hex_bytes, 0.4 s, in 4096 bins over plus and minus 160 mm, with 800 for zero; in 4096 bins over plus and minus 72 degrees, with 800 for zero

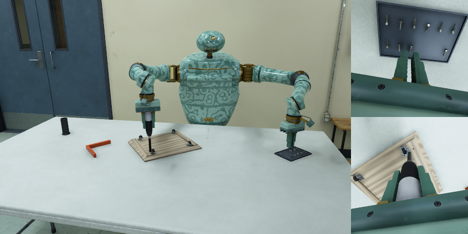R -134 418 1188, 1 100 0, -98 1 -18, 31. L 552 543 1216, 0 100 0, -92 0 -39, 9. Base. Camera 578, -1 30 95, 100 2 0

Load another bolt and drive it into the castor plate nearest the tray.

7FB7FD805800800800FFF800800800800800800E9B800800800
